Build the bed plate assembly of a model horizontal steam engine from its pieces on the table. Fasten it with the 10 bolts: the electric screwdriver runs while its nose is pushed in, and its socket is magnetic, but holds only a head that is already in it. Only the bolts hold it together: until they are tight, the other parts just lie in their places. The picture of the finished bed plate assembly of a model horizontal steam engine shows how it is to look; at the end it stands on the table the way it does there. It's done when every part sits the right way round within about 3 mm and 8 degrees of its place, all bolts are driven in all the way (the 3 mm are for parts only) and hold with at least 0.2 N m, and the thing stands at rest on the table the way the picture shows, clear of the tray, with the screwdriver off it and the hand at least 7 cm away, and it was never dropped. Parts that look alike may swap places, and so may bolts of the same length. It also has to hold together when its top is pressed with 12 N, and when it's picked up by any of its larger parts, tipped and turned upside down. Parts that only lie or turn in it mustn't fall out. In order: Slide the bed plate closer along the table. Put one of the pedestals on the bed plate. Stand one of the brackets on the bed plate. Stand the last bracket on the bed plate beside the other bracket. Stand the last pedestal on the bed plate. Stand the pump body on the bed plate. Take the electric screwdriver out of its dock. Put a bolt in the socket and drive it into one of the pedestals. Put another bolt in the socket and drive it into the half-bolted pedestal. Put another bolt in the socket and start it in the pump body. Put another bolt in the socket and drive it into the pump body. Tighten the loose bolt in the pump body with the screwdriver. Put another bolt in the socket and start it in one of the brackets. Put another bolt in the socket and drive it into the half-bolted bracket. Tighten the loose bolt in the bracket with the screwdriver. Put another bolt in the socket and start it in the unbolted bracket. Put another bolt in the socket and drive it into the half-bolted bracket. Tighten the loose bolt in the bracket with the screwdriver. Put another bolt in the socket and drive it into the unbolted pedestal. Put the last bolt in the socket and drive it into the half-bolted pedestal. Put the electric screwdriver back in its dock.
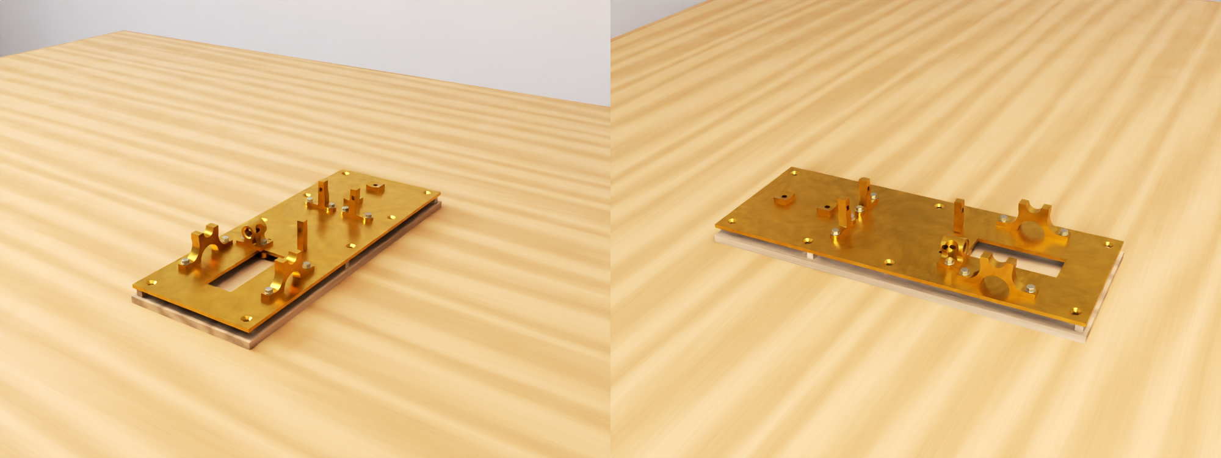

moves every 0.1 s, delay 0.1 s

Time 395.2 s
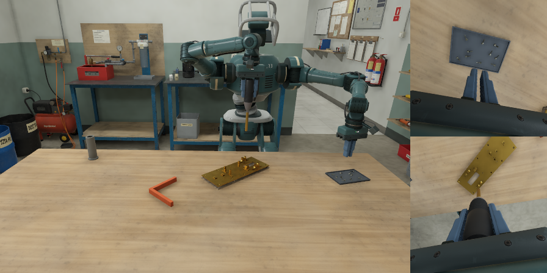C521 R551565529500600499400500498037e489523567 L649623511499600501403499476008e678558579

R543504489
R536510492500499500500
R523516496
R509520498
R500519499
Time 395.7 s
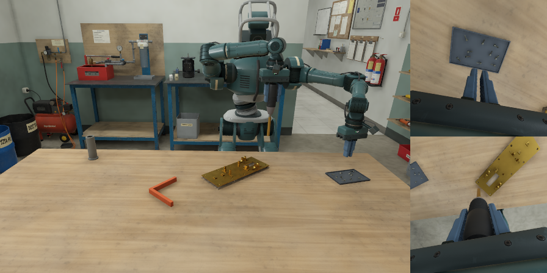C521 R570571525500600499400500496037e504526563 L649623511499600501403499476008e678558579

R498515499
R500509500
R500502500
hold
hold
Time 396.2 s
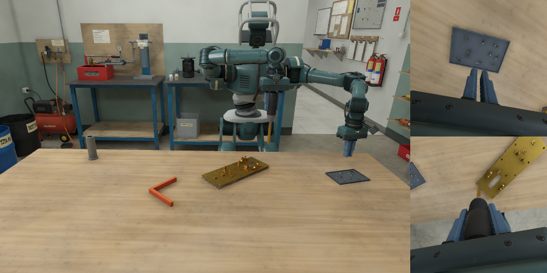C521 R569577525500600499400500496037e503529562 L649623511499600501403499476008e678558579

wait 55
L500500500500501500500
L499501500500505500500
L498502499500510500500
L497503499500515500500
L496504500500519500500
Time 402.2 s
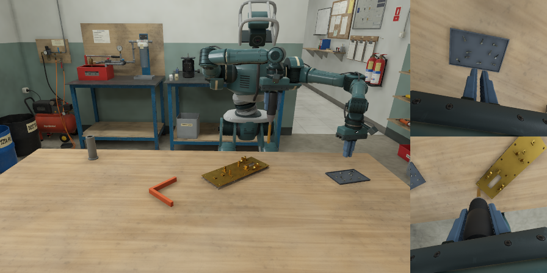C521 R569577525500600499400500496037e503529562 L649624511499600501401499487008e678558579

L496505500500523500500
L495504500500527500500e497498498
L495503500500528500500
L494502500500528500500
L494502500501528500500
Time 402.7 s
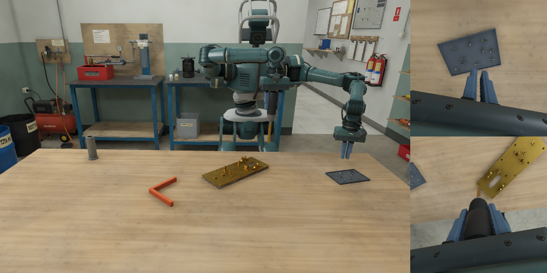C521 R569577525500600499400500496037e503527562 L646626511500600501406499534008e676558578

L494500500500529500500
L495501500500529500500
L496503500500528500500
L495507499500528500500
L494511499500528500500
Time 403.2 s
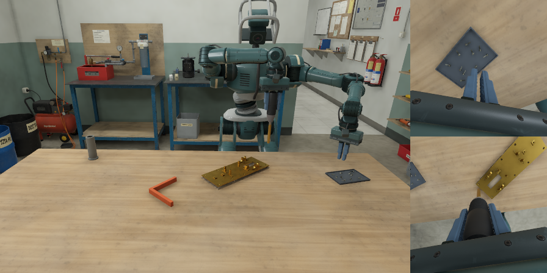C521 R569577525500600499400500496037e503527562 L644627510501600502433499575008e675559577

L493515500500527500500
L493517500500524500500
L495517499500520500500
L497516499500515500500
L499515500500508500500
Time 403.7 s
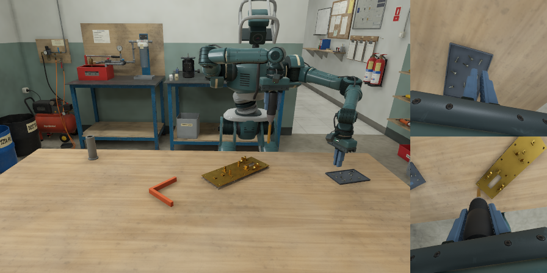C521 R569577525500600499400500496037e503527562 L640635509502600501478499598008e672563575

L500511500
L500505500
hold
hold
hold
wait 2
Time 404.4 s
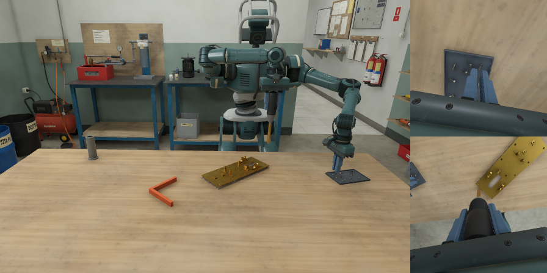C521 R569577525500600499400500496037e503527562 L640639509502600501482499598008e671565575

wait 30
L501502501
L502507502500502500500
L502510502500503500500
L502510501500502500500
L501508500500501500500
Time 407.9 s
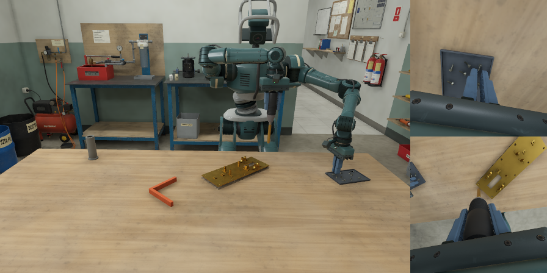C521 R569577525500600499400500496037e503527562 L641643510502600501485499599008e671566575

L500506500500501500500
L499504500
hold
L500501500
L500500500500500500497
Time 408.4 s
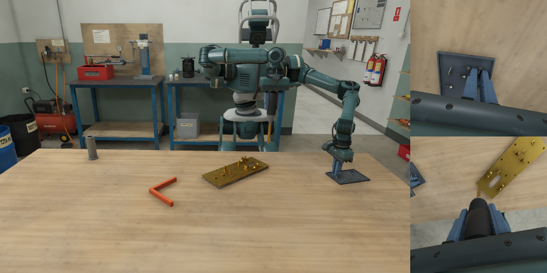C521 R569577525500600499400500496037e503527562 L641645510502600501486499599008e671567575

hold
hold
L500499500500500500497
hold
L500500500
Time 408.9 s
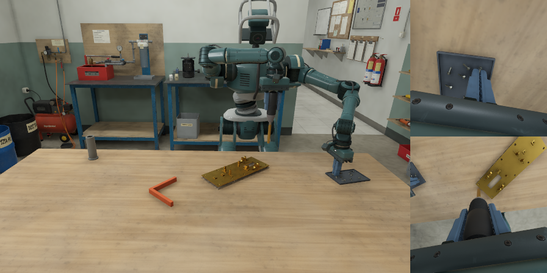C521 R569577525500600499400500496037e503527562 L641645510502600502486499599002e671567575

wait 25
L500498500
L500491500
L498481501499500501500
L490473502499501506500
L482467504499503511500
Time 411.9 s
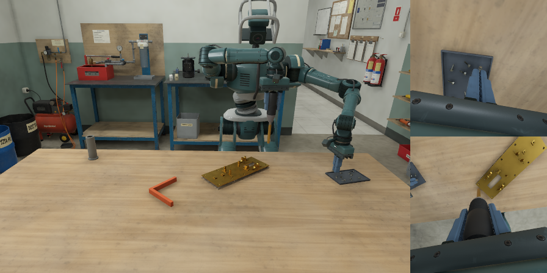C521 R569577525500600499400500496037e503527562 L639638510498600500486499599002e673564576

L475462505499504516500
L469461507499505520500
L462470510499506524500
L455481512499507528500
L453490512499507529500
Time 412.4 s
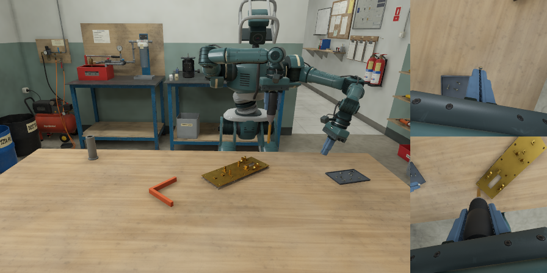C521 R569577525500600499400500496037e503527562 L620621515459591500497499600002e679564581

L453496511500506529500
L453500510501506529500
L453502510502507529500
L453503511502507529500
L454504511503506528500
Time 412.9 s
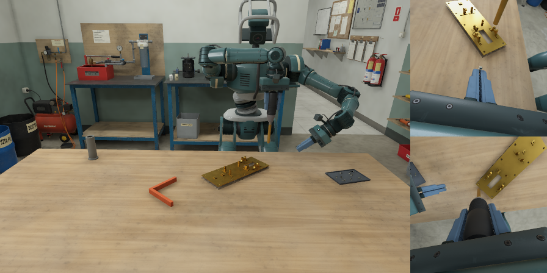C521 R569577525500600499400500496037e503527562 L594620520418556510511499599002e674580582

L456506511503506527500e473533496
L459506510503506524500
L463503509503504519500
L469501507502503513500
L478499505501502506500
